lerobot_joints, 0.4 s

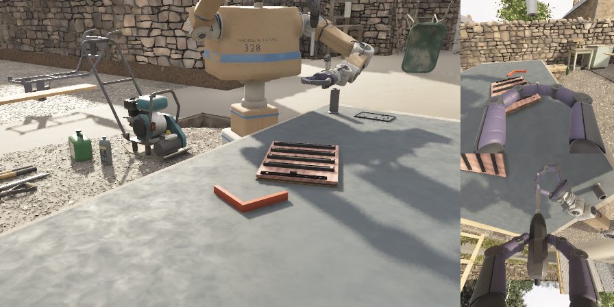R joints 138 -3 -118 37 -65 60 1, 529 -41 1192, 28 49 -82, -87 50 1, 22, tips 0 -18 145, 0 21 145. L joints 66 26 -87 86 8 8 156, 532 -45 952, 42 -91 0, -91 -42 0, 0, tips 0 7 129, 0 -6 130. Torso joints 416. Base. Camera 1783 -871 1196, -87 37 -33, 39 92 0
{"right_j1.pos": 138.2, "right_j2.pos": -2.9, "right_j3.pos": -117.8, "right_j4.pos": 37.0, "right_j5.pos": -65.4, "right_j6.pos": 60.4, "right_j7.pos": 0.8, "right_grip.pos": 18, "right_thumb_x.pos": 0.0, "right_thumb_y.pos": -18.5, "right_thumb_z.pos": 145.4, "right_index_x.pos": 0.0, "right_index_y.pos": 20.5, "right_index_z.pos": 145.5, "left_j1.pos": 65.9, "left_j2.pos": 26.3, "left_j3.pos": -87.2, "left_j4.pos": 85.8, "left_j5.pos": 8.2, "left_j6.pos": 8.0, "left_j7.pos": 156.2, "left_grip.pos": 0, "left_thumb_x.pos": 0.0, "left_thumb_y.pos": 7.3, "left_thumb_z.pos": 129.3, "left_index_x.pos": 0.0, "left_index_y.pos": -5.9, "left_index_z.pos": 129.9, "t1.pos": 416.3, "forward.pos": 0.0, "left.pos": 0.0, "turn_left.pos": 0.0}

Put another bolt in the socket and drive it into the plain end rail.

{"right_j1.pos": 137.8, "right_j2.pos": -2.3, "right_j3.pos": -117.9, "right_j4.pos": 37.6, "right_j5.pos": -64.7, "right_j6.pos": 60.9, "right_j7.pos": -0.3, "right_grip.pos": 6, "right_thumb_x.pos": 0.0, "right_thumb_y.pos": 14.3, "right_thumb_z.pos": 126.6, "right_index_x.pos": 0.0, "right_index_y.pos": -23.9, "right_index_z.pos": 118.4, "left_j1.pos": 66.3, "left_j2.pos": 26.1, "left_j3.pos": -87.2, "left_j4.pos": 84.2, "left_j5.pos": 7.5, "left_j6.pos": 10.5, "left_j7.pos": 156.7, "left_grip.pos": 0, "left_thumb_x.pos": 0.0, "left_thumb_y.pos": 4.8, "left_thumb_z.pos": 127.7, "left_index_x.pos": 0.0, "left_index_y.pos": 0.1, "left_index_z.pos": 126.2, "t1.pos": 416.3, "forward.pos": 0.0, "left.pos": -0.1, "turn_left.pos": 0.0}
